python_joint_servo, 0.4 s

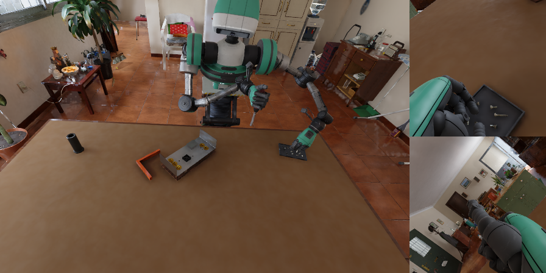R joints 42 5 -61 120 141 65 -39, 476 153 1125, 55 83 8, 82 -56 9, 0, tips 67 94 79, 22 39 72, 5 33 61, -11 32 61, -28 42 71. L joints -2 70 0 96 103 -62 -38, 418 376 794, -21 -20 -96, -78 62 4, 5, tips 17 -33 106, 18 -62 108, 6 -43 74, -10 -41 66, -21 -39 59. Torso joints 229. Base. Camera 1157 -175 1515, -74 5 -68, 1 100 7
right.servo_j([0.736, 0.093, -1.066, 2.094, 2.469, 1.130, -0.673])
right.gripper.move(0.000)
right.move_thumb(0.067, 0.094, 0.079)
right.move_index(0.022, 0.039, 0.072)
right.move_middle(0.005, 0.033, 0.061)
right.move_ring(-0.011, 0.032, 0.061)
right.move_little(-0.028, 0.042, 0.071)
left.servo_j([-0.041, 1.219, -0.007, 1.674, 1.803, -1.077, -0.672])
left.gripper.move(0.005)
left.move_thumb(0.017, -0.033, 0.106)
left.move_index(0.018, -0.062, 0.108)
left.move_middle(0.006, -0.043, 0.074)
left.move_ring(-0.010, -0.041, 0.066)
left.move_little(-0.021, -0.039, 0.059)
torso.move(0.229)
base.move(0.000, 0.000, 0.000)

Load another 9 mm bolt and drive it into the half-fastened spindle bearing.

right.servo_j([0.745, 0.057, -1.075, 2.065, 2.456, 1.143, -0.676])
right.move_thumb(0.064, 0.095, 0.080)
right.move_index(0.022, 0.039, 0.068)
right.move_middle(0.005, 0.035, 0.057)
right.move_ring(-0.012, 0.033, 0.058)
right.move_little(-0.028, 0.042, 0.070)
left.servo_j([-0.107, 1.229, 0.034, 1.686, 1.787, -1.038, -0.675])
left.move_index(0.017, -0.062, 0.108)
